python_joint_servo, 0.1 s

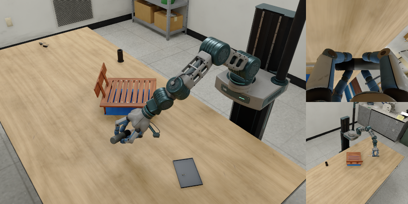R joints -29 34 50 79 22 12 15, 804 -97 884, 53 -41 -74, 65 -37 67, 41, tips 0 -31 156, 32 0 156, 0 30 156, -30 0 156. Torso joints 577. Base. Camera 1289 658 1746, -52 -60 -61, -75 66 0
arm.servo_j([-0.498, 0.586, 0.877, 1.386, 0.381, 0.208, 0.255])
arm.gripper.move(0.041)
arm.move_thumb(0.000, -0.031, 0.156)
arm.move_index(0.032, 0.000, 0.156)
arm.move_middle(0.000, 0.030, 0.156)
arm.move_ring(-0.030, 0.000, 0.156)
torso.move(0.577)
base.move(0.000, 0.000, 0.000)

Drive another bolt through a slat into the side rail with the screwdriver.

arm.servo_j([-0.544, 0.674, 0.902, 1.349, 0.478, 0.131, 0.397])
arm.gripper.move(0.026)
arm.move_thumb(-0.002, -0.004, 0.143)
arm.move_index(0.006, -0.012, 0.144)
arm.move_middle(-0.012, 0.003, 0.142)
arm.move_ring(0.009, -0.010, 0.131)
torso.move(0.579)
